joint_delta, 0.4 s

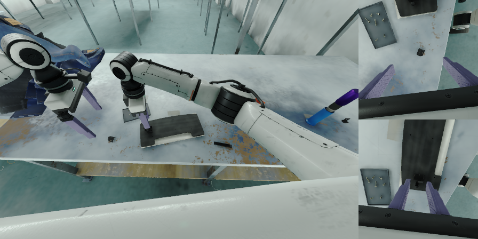R joints 72 -11 -71 62 64 -100 151, 466 106 93, 0 0 -100, -99 -11 0, 41. L joints 79 58 -74 104 86 -97 -39, 453 298 146, 0 0 -100, -99 -11 0, 128. Torso joints 332. Base. Head -6 54. Camera 143 -8 532, 59 -6 -81, -10 -99 0

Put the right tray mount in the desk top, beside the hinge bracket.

R504500504501502493501500 L500500500500500500500500 B500500500
